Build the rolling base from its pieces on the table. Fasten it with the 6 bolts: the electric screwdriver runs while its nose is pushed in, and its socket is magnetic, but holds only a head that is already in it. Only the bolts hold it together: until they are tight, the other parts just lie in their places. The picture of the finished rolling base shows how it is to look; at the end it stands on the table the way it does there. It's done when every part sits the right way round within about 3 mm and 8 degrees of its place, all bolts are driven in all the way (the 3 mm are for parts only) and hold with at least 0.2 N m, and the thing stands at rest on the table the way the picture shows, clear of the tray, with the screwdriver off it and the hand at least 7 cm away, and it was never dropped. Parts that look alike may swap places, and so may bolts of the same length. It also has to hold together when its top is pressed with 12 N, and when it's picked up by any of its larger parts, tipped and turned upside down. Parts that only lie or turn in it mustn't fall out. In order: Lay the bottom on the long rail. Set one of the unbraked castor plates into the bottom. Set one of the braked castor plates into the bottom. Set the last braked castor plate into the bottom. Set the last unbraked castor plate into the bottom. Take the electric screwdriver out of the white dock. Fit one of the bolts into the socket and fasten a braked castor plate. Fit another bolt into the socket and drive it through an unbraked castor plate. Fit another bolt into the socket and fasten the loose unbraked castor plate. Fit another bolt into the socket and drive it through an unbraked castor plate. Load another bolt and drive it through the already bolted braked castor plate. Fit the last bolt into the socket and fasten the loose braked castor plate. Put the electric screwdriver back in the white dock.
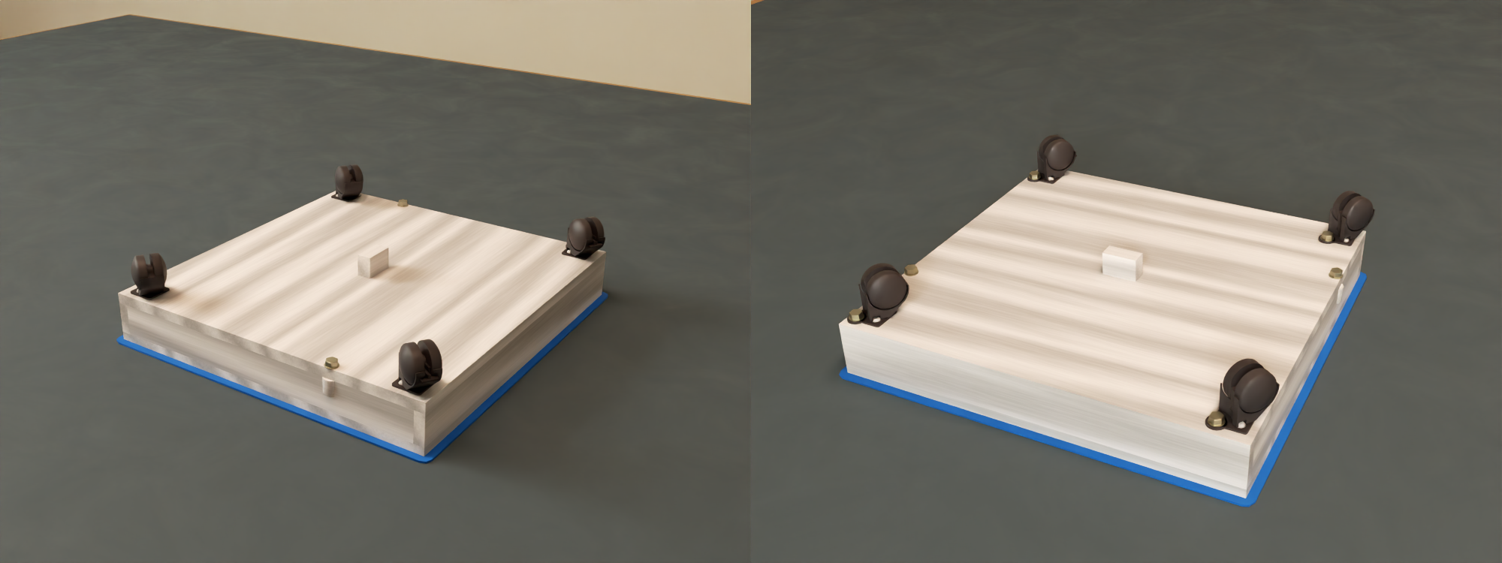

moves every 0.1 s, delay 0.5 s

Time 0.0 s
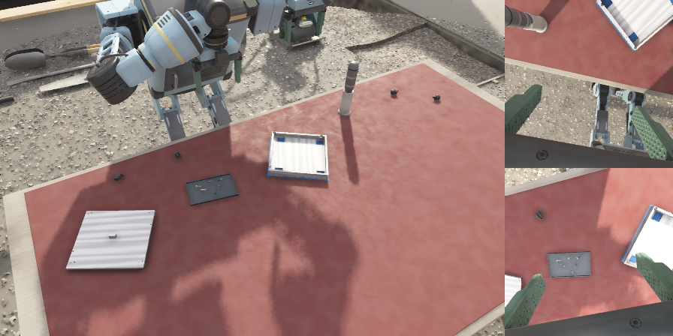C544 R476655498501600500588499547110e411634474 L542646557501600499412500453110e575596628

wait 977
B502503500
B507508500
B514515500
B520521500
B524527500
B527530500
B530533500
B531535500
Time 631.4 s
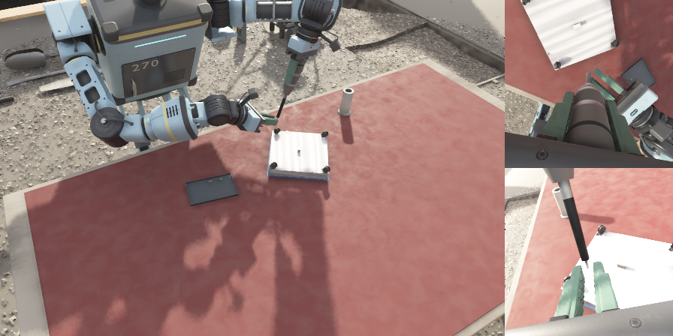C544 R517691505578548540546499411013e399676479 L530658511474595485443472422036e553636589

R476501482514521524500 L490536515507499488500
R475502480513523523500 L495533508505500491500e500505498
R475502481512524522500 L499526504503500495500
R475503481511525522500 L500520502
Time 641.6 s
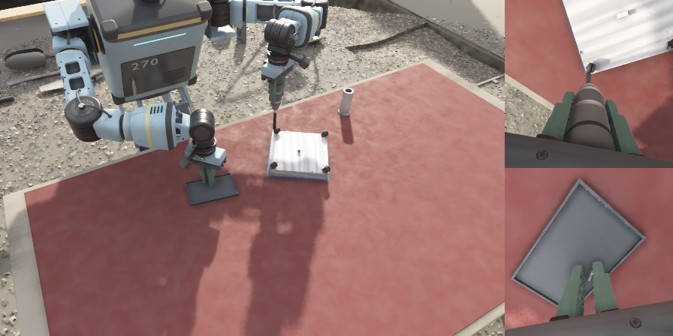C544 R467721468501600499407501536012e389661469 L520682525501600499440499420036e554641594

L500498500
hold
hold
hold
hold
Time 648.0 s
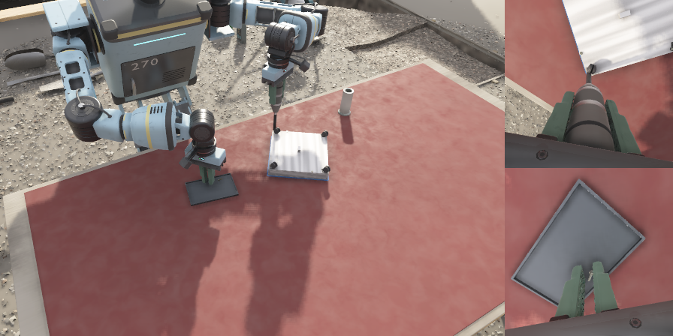C544 R467721468501600499407501536012e389661469 L521685525501600499441499420036e554647593

hold
hold
L501504500
hold
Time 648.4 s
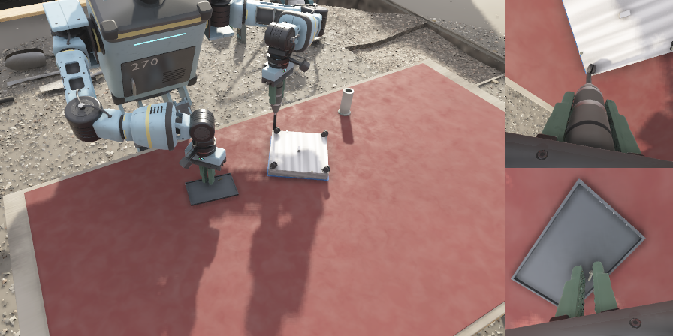C544 R467721468501600499407501536012e389661469 L521685525501600499440499420036e554650593

L500504500
L500504500
hold
L501504500
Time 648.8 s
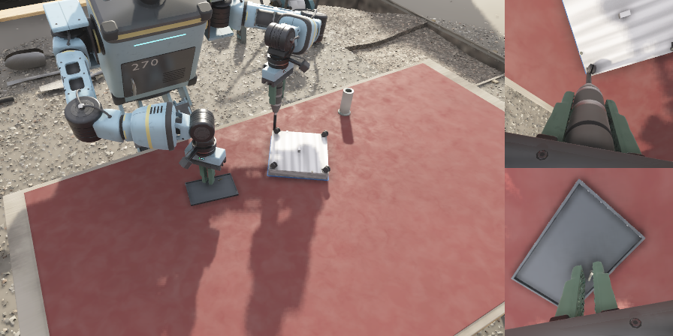C544 R467721468501600499407501536012e389661469 L521685525501600499440499420036e553652592

hold
L500504500
L500504500
hold
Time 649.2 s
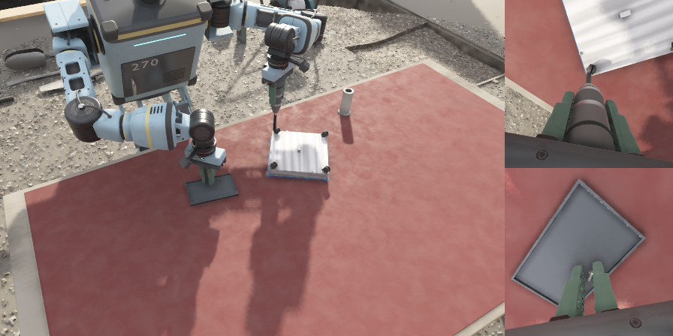C544 R467721468501600499407501536012e389661469 L521685525501600499441499420036e553652592

L501505500
hold
hold
hold
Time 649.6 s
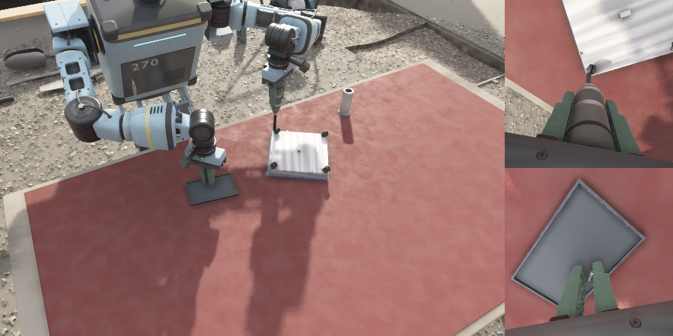C544 R467721468501600499407501536012e389661469 L521685525500600499441499420036e553652592

hold
hold
hold
hold
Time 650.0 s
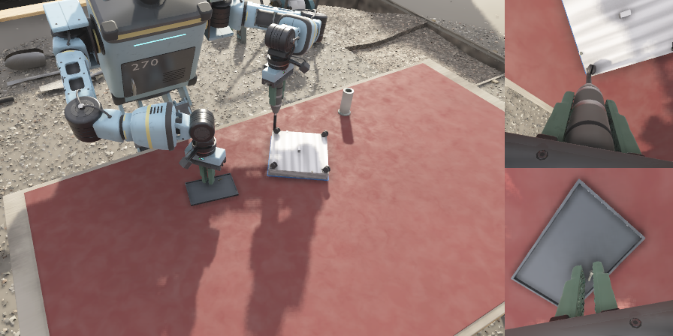C544 R467721468501600499407501536012e389661469 L521686525500600499440499420036e553652592

L500505500
hold
hold
hold
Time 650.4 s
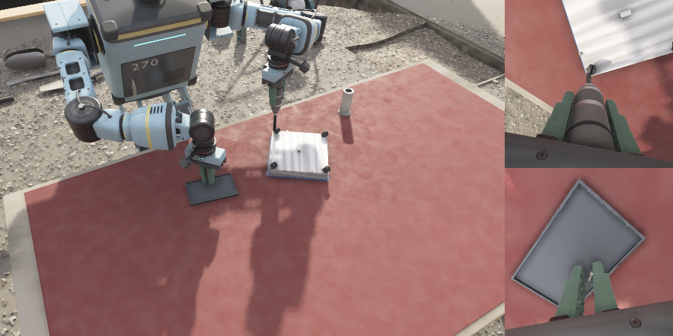C544 R467721468501600499407501536012e389661469 L521686525500600499440499420036e553652592

hold
hold
hold
hold
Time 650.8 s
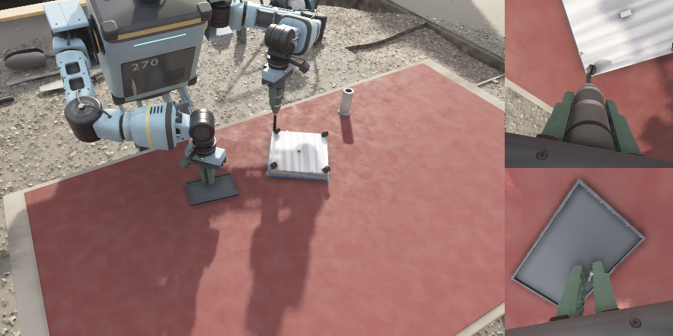C544 R467721468501600499407501536012e389661469 L521686525501600499441500420036e553652592

hold
hold
hold
hold
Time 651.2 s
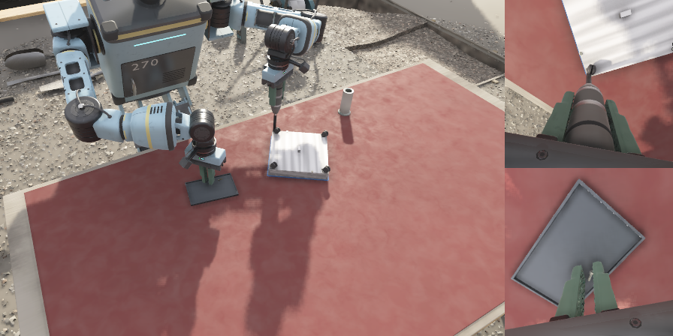C544 R467721468501600499407501536012e389661469 L521686525501600499440500420036e553652592

hold
L501505500
hold
hold
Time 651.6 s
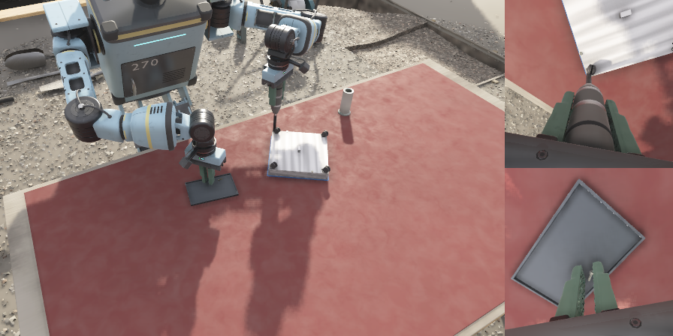C544 R467721468501600499407501536012e389661469 L521686525501600499440500420036e553652592

hold
hold
L500504501
L500504501500501499500
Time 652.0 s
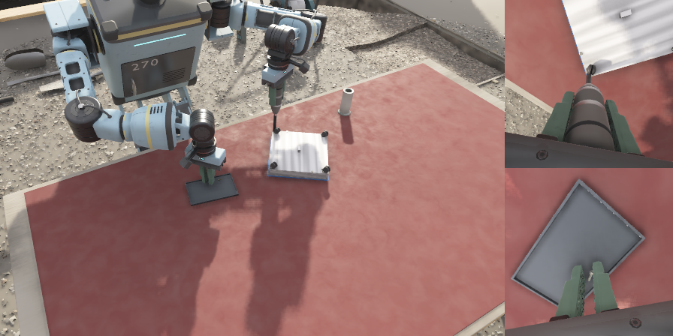C544 R467721468501600499407501536012e389661469 L521686525501600499440500420036e553652592

hold
hold
L501504500
hold
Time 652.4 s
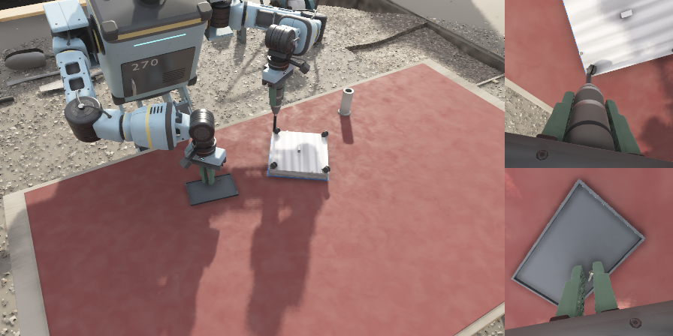C544 R467721468501600499407501536012e389661469 L521686525500600499441499419036e553653592

hold
hold
hold
hold
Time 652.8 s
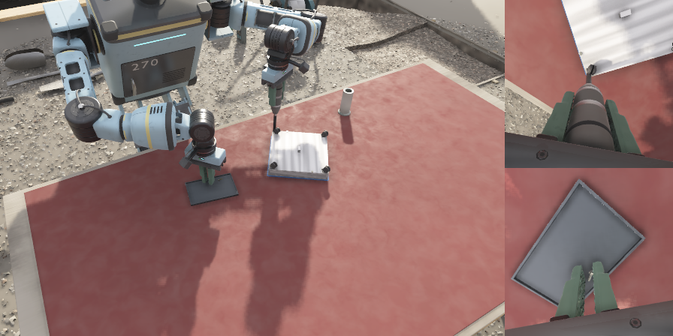C544 R467721468501600499407501536012e389661469 L521686525501600499440499420036e553652592

hold
hold
hold
hold
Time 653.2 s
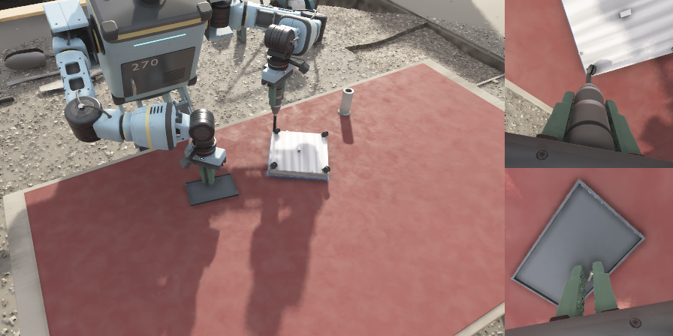C544 R467721468501600499407501536012e389661469 L521686525501600499440499420036e553653592

hold
hold
hold
hold
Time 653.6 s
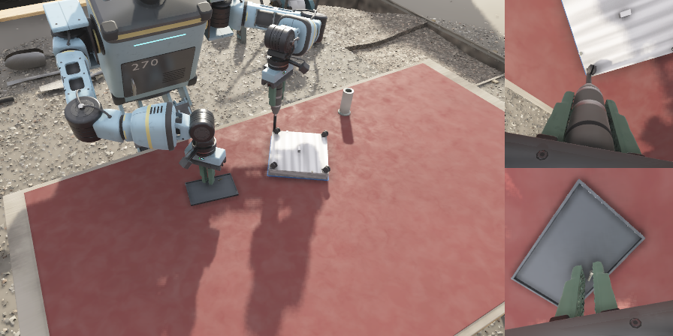C544 R467721468501600499407501536012e389661469 L521686525501600499440499420036e553653592

hold
hold
hold
hold
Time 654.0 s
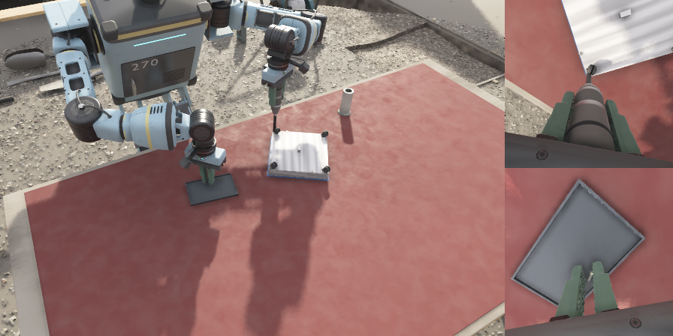C544 R467721468501600499407501536012e389661469 L521686525501600499440499420036e553653592

hold
hold
hold
hold
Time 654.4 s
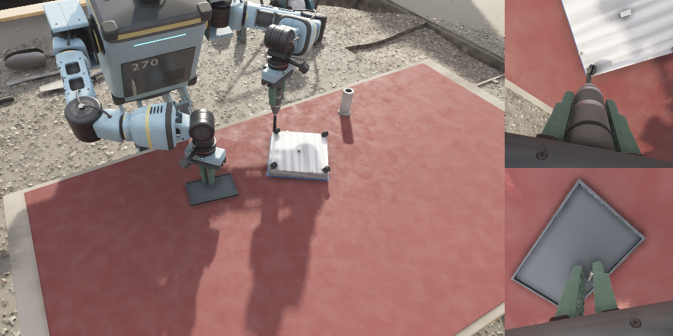C544 R467721468501600499407501536012e389661469 L521686525501600499440499420036e553653592

hold
hold
hold
R500501500
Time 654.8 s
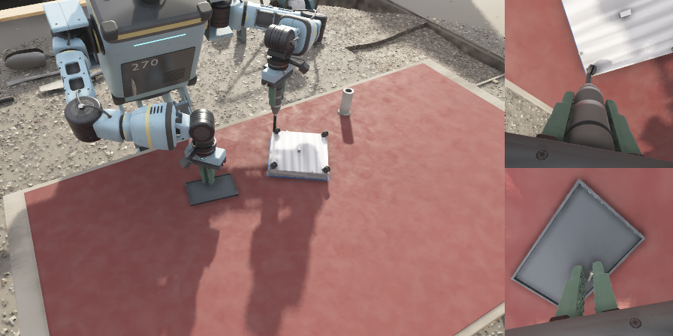C544 R467721468501600499407501536012e389661469 L521686525501600499440499420036e553653592

R499502500501501501500
R499503501
R500504501
R500504500
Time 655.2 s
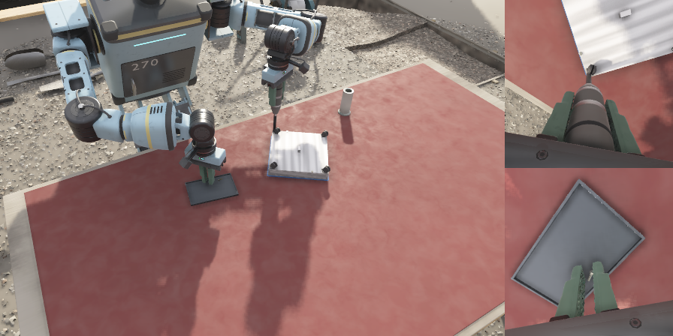C544 R467721468501600499407501536012e389661469 L521686525501600499440499420036e553653592

R500504499
R500504500
R500504500
R500504500
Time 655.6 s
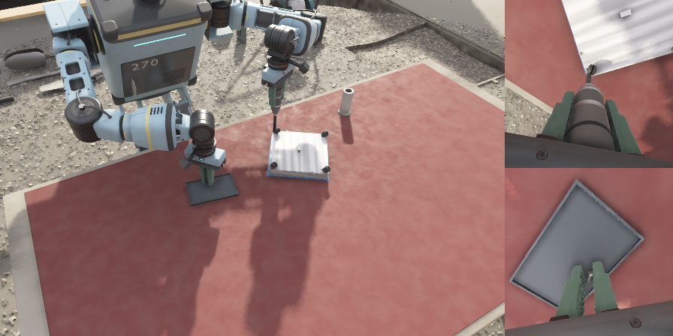C544 R466722468500600500407500537012e389662469 L521686525501600499440500420036e553653592

R501504500
R501503500
R500500500
hold
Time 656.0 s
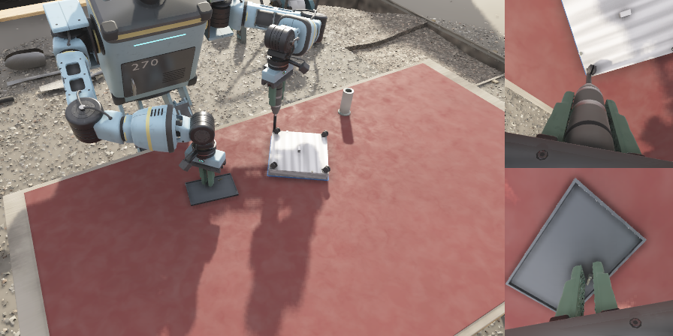C544 R466723468500600500407500537012e389662469 L521686525501600499440500420036e553653592

hold
hold
hold
R501500499500500500497
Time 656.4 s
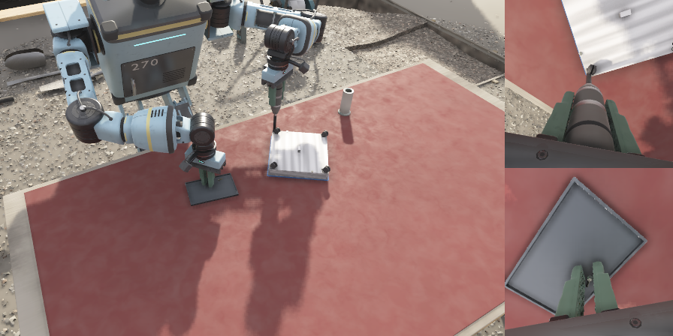C544 R466724468500600500407500537012e389663469 L521686525501600499440500420036e553652592

hold
hold
R500500500500500500497
hold
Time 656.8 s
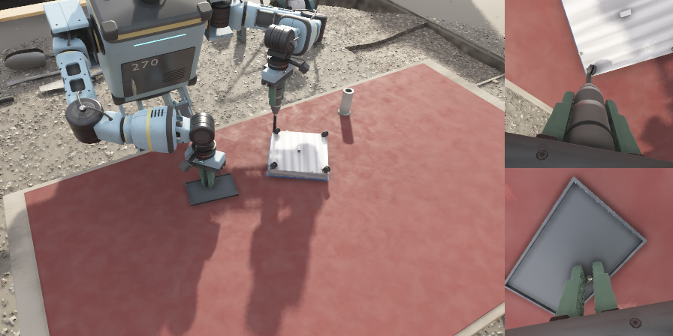C544 R466724468500600500407500537012e389663469 L521686525501600499440499420036e553653592

hold
hold
hold
hold
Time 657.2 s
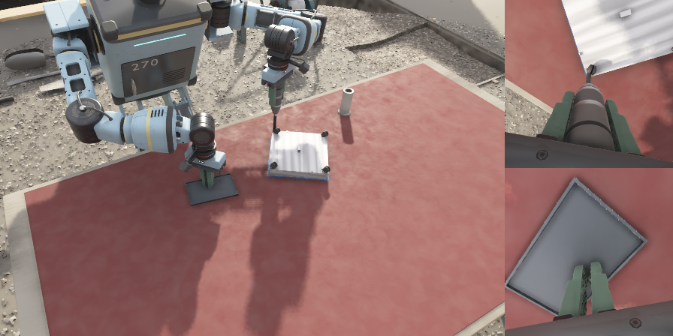C544 R466724468500600500407500537007e389663469 L521686525501600499440499420036e553653592

hold
hold
hold
hold
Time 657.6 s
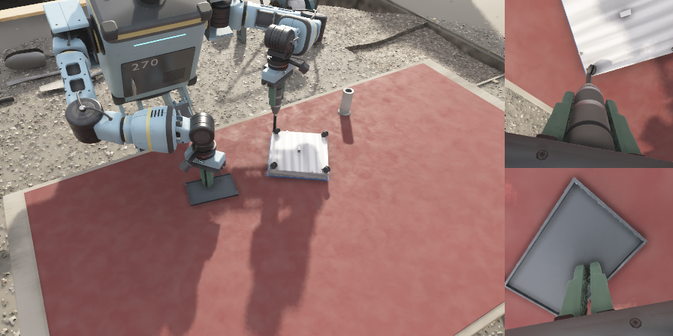C544 R466724468500600500407500537006e389663469 L521686525501600499440500420036e553653592

hold
hold
hold
hold
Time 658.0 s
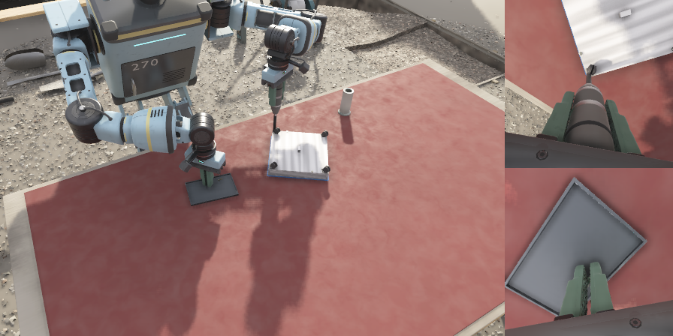C544 R466724468500600500407500537006e389663469 L521686525501600499440500420036e553653592

hold
hold
hold
hold
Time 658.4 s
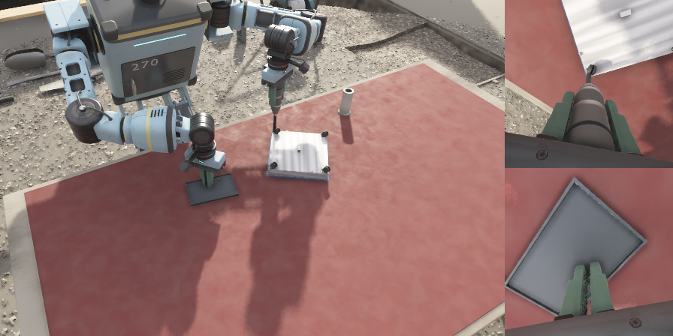C544 R466724468500600500407500537006e389663469 L521686525501600499440499420036e553653592

hold
hold
hold
hold
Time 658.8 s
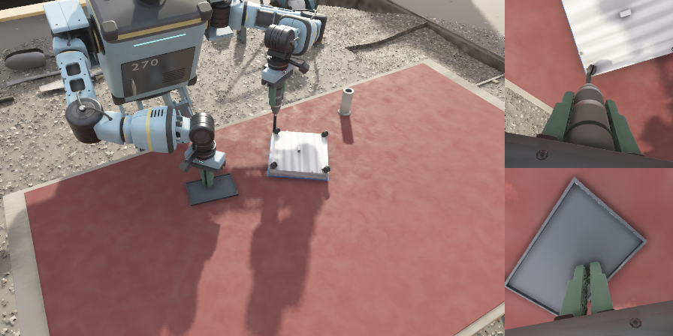C544 R466724468500600500407500537006e389663469 L521686525501600499440500420036e553653592

hold
hold
hold
hold
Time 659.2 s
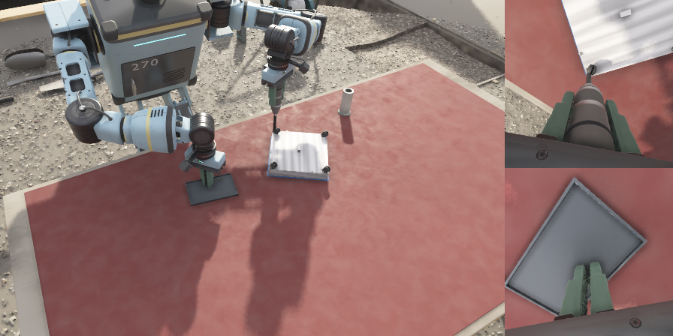C544 R466724468500600500407500537006e389663469 L521686525501600499440500420036e553653592

hold
hold
hold
hold
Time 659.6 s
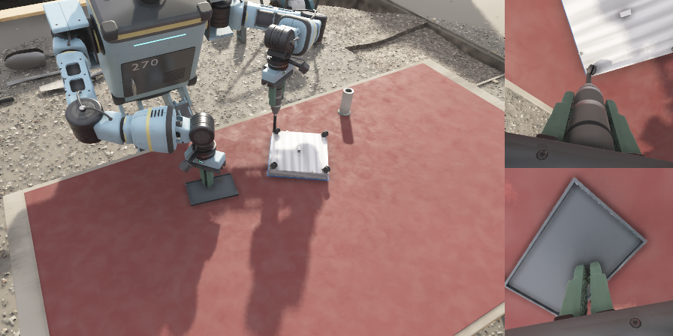C544 R466724468500600500407500537006e389663469 L521686525501600499440499420036e553653592

hold
hold
hold
hold
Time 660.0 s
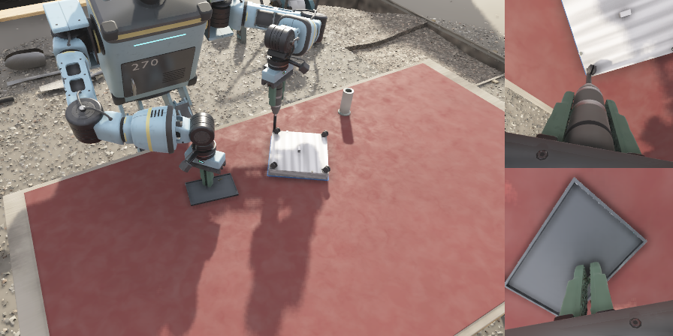C544 R466724468500600500407500537006e389663469 L521686525501600499440499420036e553653592

hold
hold
hold
hold
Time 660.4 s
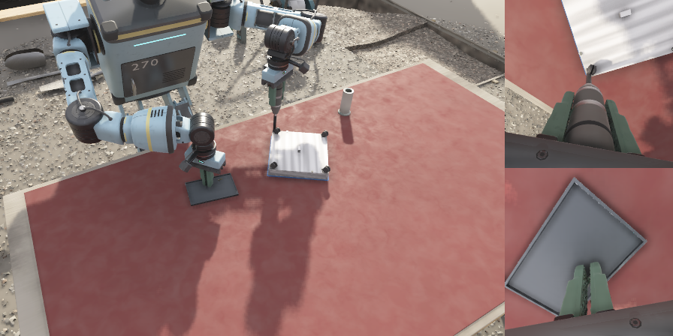C544 R466724468500600500407500537006e389663469 L521686525501600499440500420036e553653592

hold
hold
hold
hold
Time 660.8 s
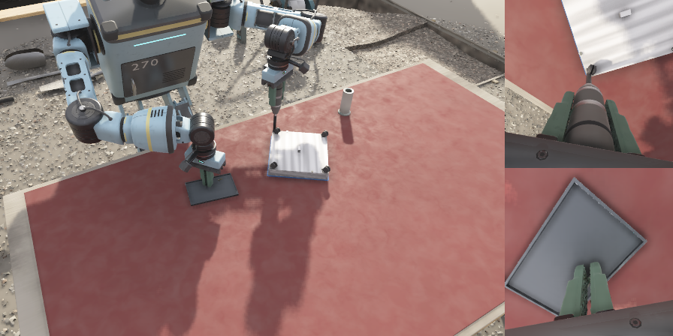C544 R466724468500600500407500537006e389663469 L521686525501600499440500420036e553653592

hold
R501499500
R501495500
R501493499
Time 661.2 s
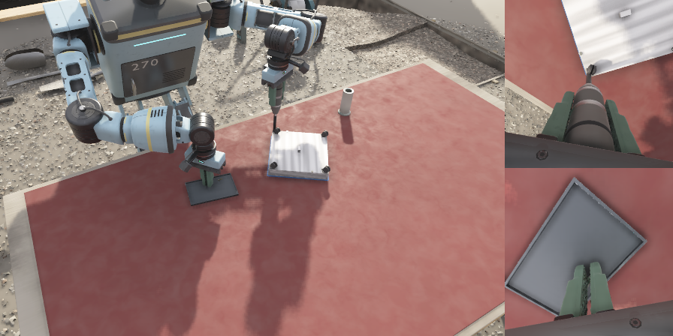C544 R466724468500600500407500537006e389663469 L521686525501600499440499420036e553653592

R501495494
R501499490
R502500489
R502502491
